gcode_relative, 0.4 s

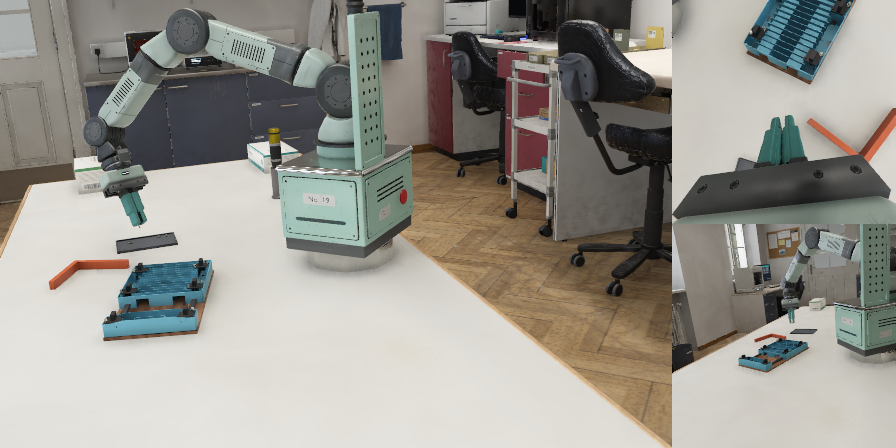R 449 193 866, -48 17 -86, 33 94 0, 6. Camera -783 1411 1347, 48 -83 -30, -87 -48 -6

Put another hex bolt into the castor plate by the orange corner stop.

G91 G1 X-24.7 Y26.6 Z-0.4 A-3.1 B-8.6 C13.7 S0.0
